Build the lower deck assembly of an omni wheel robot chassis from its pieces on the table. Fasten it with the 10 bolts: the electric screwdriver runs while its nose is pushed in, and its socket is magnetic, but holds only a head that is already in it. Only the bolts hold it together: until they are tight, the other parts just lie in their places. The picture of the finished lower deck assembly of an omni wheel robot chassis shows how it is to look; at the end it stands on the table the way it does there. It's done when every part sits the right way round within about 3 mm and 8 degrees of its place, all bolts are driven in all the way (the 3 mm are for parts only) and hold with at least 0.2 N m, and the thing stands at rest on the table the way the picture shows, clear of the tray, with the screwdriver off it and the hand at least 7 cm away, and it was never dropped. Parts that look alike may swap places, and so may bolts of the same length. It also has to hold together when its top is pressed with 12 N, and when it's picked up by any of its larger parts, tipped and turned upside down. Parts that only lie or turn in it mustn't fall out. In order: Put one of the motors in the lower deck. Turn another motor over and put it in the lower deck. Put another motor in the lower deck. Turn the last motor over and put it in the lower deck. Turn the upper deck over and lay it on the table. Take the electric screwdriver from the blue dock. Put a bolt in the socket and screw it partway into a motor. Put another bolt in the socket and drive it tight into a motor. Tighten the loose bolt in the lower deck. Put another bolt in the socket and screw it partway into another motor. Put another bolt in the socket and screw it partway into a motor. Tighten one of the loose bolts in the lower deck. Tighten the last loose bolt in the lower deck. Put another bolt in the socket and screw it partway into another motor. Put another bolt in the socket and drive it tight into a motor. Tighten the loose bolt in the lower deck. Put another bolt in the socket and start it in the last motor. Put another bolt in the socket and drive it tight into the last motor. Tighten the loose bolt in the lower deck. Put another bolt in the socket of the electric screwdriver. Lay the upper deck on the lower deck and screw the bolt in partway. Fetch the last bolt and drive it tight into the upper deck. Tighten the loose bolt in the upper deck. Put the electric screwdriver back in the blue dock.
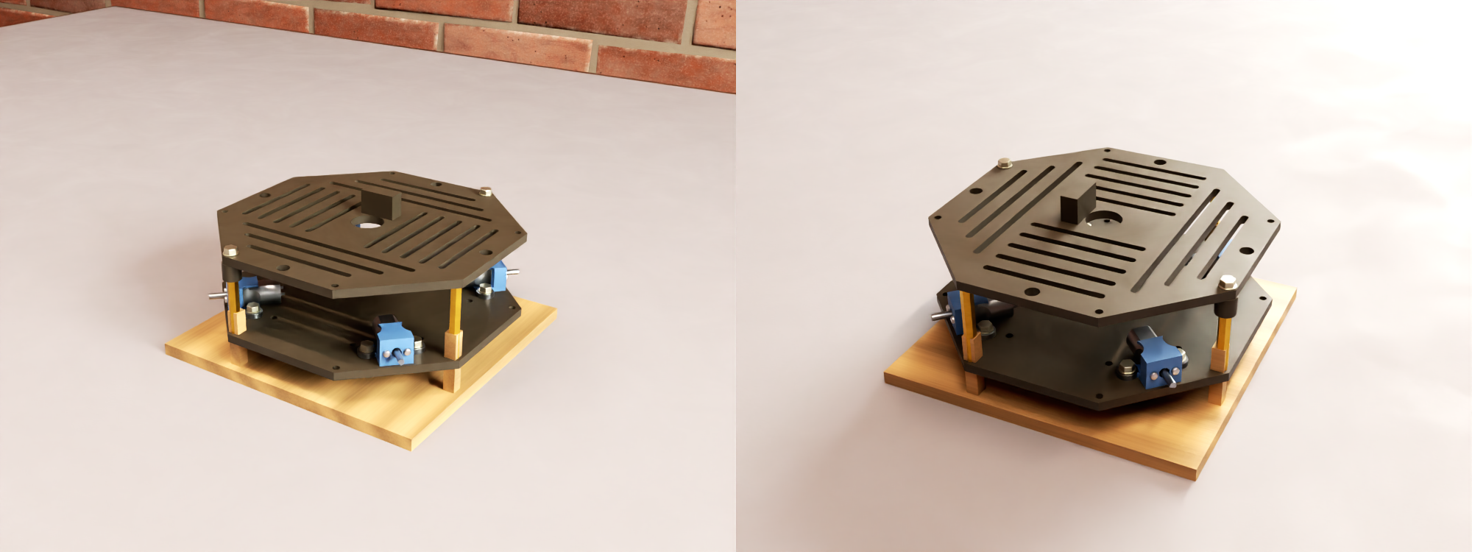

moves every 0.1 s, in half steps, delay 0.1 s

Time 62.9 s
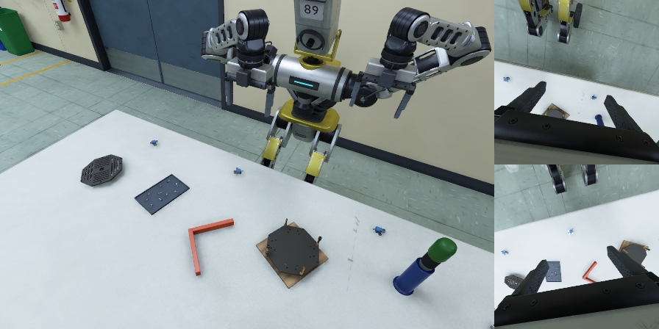C543 R507597412500600500588500452110e479574470 L595593408500600500588500452110e660557436

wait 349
R500498500 L500498500
R500490500 L500490500
R500478500e500478500 L500478500e500478500
R500468500e497464501 L500468500e503462499
R500458500e496454500 L500460500e503454499
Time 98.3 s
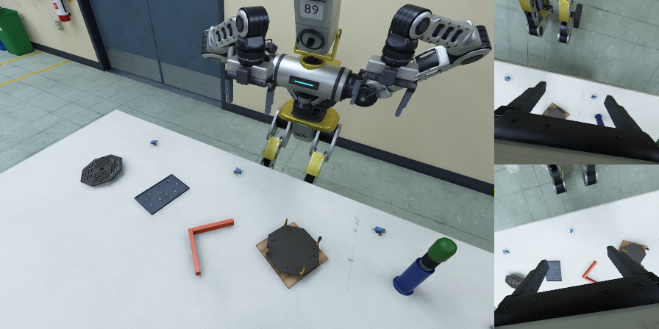C543 R507594412500600500588500452110e480572470 L595590408500600500588500452110e659555436

R500452500e498450499 L500452500e501448498
R500442500e498442499 L500442500e501440498
R500436500e497434498 L500436500e502432497
R500432500e494428499 L500432500e505426496
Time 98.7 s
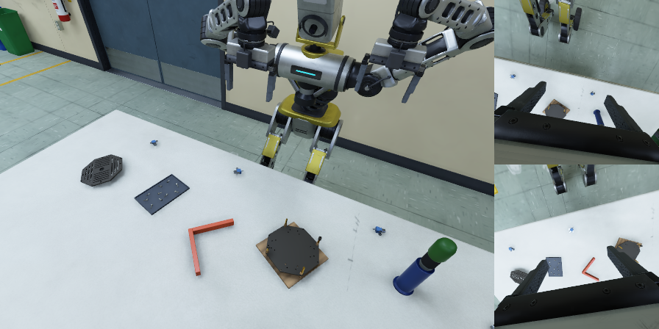C543 R507581412500600500588500452110e481557470 L595577408500600500588500452110e659541437

R500432500e489426496 L500430500e509418493
R501430498e484424492 L500432500e512412488
R501434498e478424489 L500436500e516410484
R501438498e471426490 L500440500e520408482
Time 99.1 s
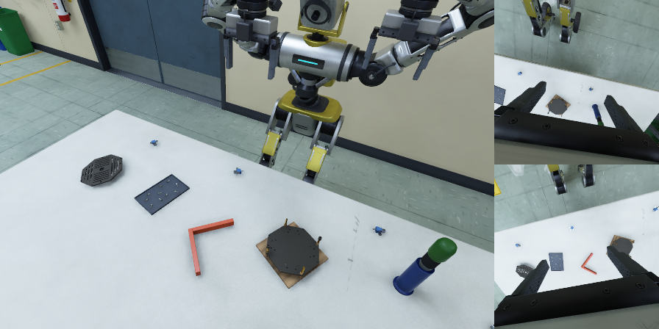C543 R507568412500600499588499452110e483546471 L595563408500600500588500452110e657531438

R501444498e466430487 L500446500e524408479
R501452498e464436486 L500454500e525414478
R501462498e462444486 L500464500e528422477
R501474498e462456486 L500476500e528432477
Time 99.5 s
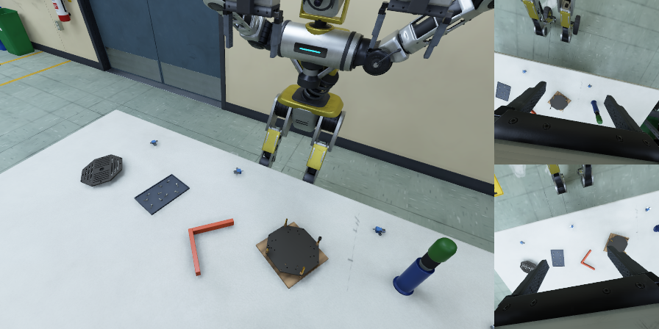C543 R507555412500600499588499452110e484535472 L595551408500600500588500452110e656520439

R499486497e464470486 L500486500e525446478
Re471482487 Le521462480
R501500498e479490492 Le516476484
hold
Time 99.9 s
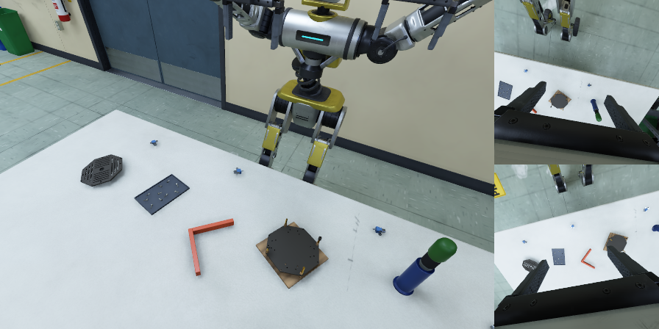C543 R507552412500600500588500452110e481529470 L595547408500600500588500452110e658513437

hold
hold
hold
R503498499 L503498502 B500500506
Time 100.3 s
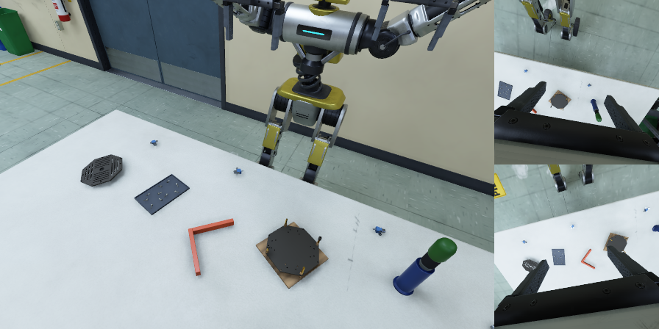C543 R507552412500600500588500452110e479529470 L595548408500600500588500452110e660512436

R510498492500496500500 L511498502500498500500 B500500516
R523498486500494500500 L523500504500494500500 B500500528
R532500482500492500500 L533500508500490500500 B500500540
R536500479500490500500 L534500509500490500500 B500500550
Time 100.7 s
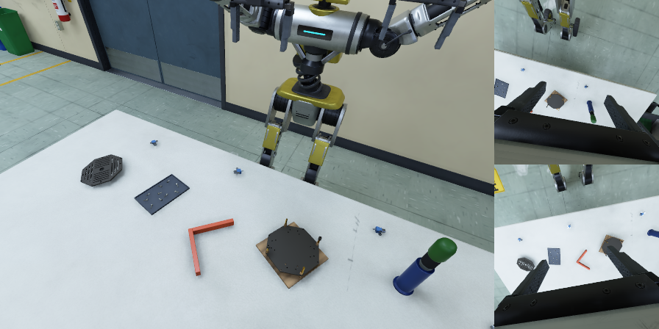C543 R517552406500600500592500461110e487528460 L605548411500600500592500461110e668514444

R535500481500490500500 L531500511500490500500 B500500559
R532500486499492502500 L528500512500492500500 B500500566
R528498491499492502500 L523498512500492500500 B500500571
R522498495500494500500 L517498510 B500500574
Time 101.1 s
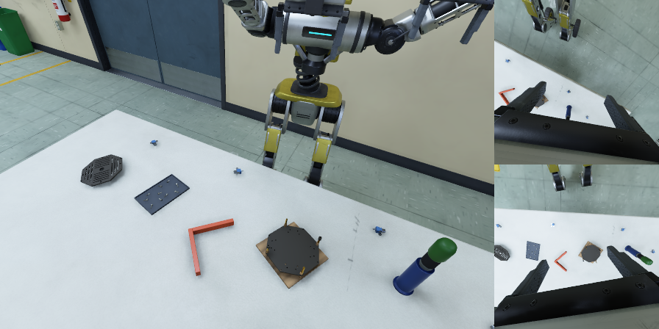C543 R541552395500600500598500482110e501528446 L625548420500600500598500483110e680517461

R515500498 L511500509500496500500 B500500575
R507500500498498499500 L506500506 B500500574
B500500571
R493500500500502500500 L495498497501502498500 B500500565
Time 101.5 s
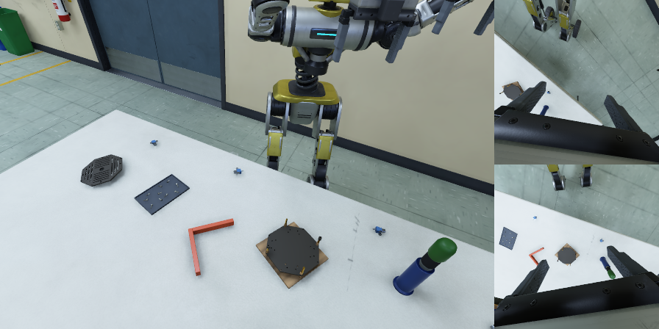C543 R571552390500600500600500509110e520528431 L647548436500600500600500509110e690519488

R487500499500504500500 L492498490501504498500 B500500558
R479500497500504500500 L488500486500506500500 B500500550
R473500498500506500500 L485500482500506500500 B500500541
R469500498500508500500 L483500478500506500500 B500500529
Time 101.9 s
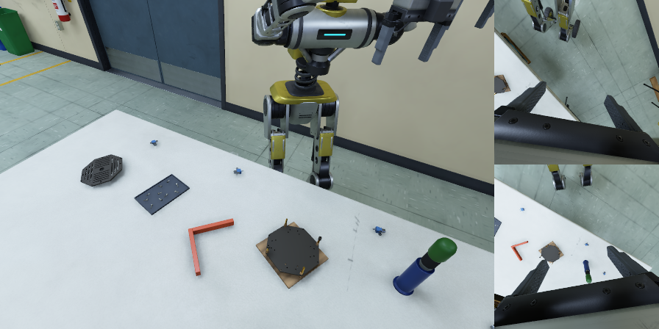C543 R590552391500600500597500525110e533528422 L657548448500600500597500525110e690518508

R464500494501510498500 L480500474500508500500 B500500517
R457500493501510498500 L478500470500510500500 B501500505
R455500494500510500500 L477498468500512500500 B504500492
R455500494500510500500 L476500467500512500500 B511500479
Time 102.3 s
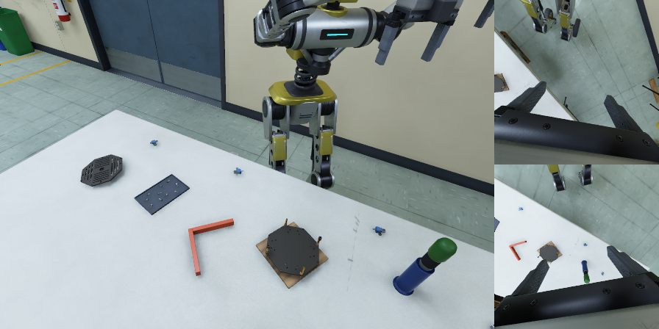C543 R589552391500600500597500524110e530529417 L656548448500600500597500524110e687514510

R456500495502512501500 L475502468500512500500 B518499468
R458502496502512501500 L476500469500510500500 B524499457
R459502499500510500500e460496504 L477500472500508500500 B529499448
R464500502500508500500 L477500477500510500500 B533498440
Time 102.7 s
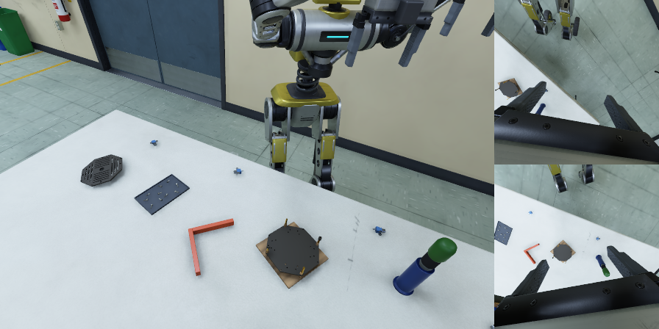C543 R570552383500600500600500506110e514529415 L646548427500600500600500506110e684510486

R469500505500508500500 L479500480500508500500 B536498433
R472500504500508500500 L481500484500506500500 B539498428
R480498507 L485500491500506500500 B541497425
R488500504500502500500 L489500496 B541497425
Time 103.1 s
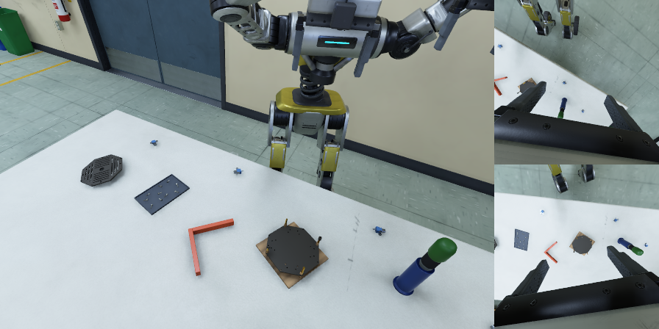C543 R540552373500600499598500479110e491529416 L625548395500600500598500480110e675507445

R492500502 B540497427
R500498500 B538497431
R507498497 L506500501 B534498436
R513500494500496500500 L514500504499496502500 B530498444
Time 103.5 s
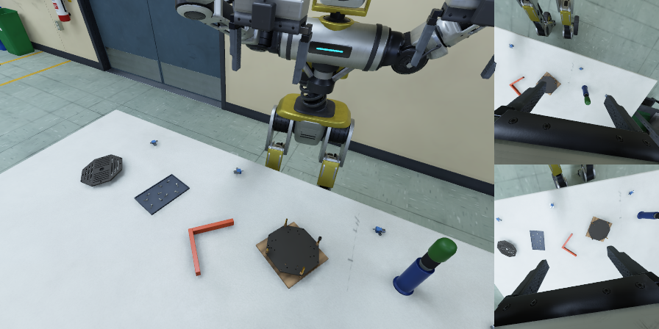C543 R507552367500600499589500455110e470529421 L595548366500600500589500455110e655507398

R520500491500494500500 L521500508499494502500 B526499453
R523498486500494500500 L524498507500494500500 B520499463
R526500480500492500500 L529498506500492500500 B513500474
R531500479500490500500 L533500508500490500500 B507500487
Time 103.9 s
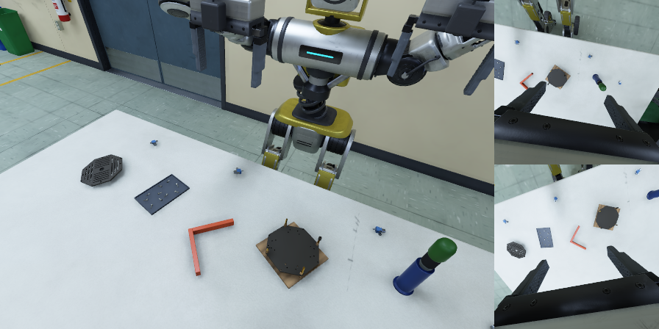C543 R495552364500600500585500447110e466529422 L582548355500600500585500447110e647508384

R534498478500490500500 L537500508500490500500
R531498479500490500500 L534500506500492500500
R520500486 L520500505498494499500
R509500493500498500500 L508500502
